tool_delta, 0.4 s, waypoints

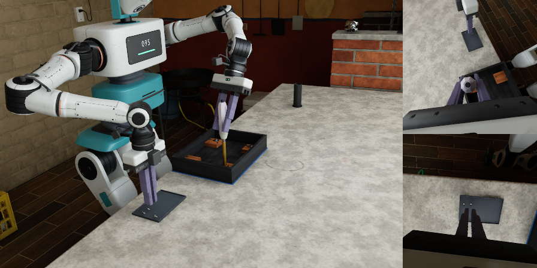R -179 592 981, 1 100 0, 55 -1 84, 9. L 38 458 1179, -28 90 -32, -75 0 67, 28. Base. Camera 637, -2 38 93, 100 5 0

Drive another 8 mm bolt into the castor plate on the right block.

R500500500500500500501 L498500501500500500472 B500500500
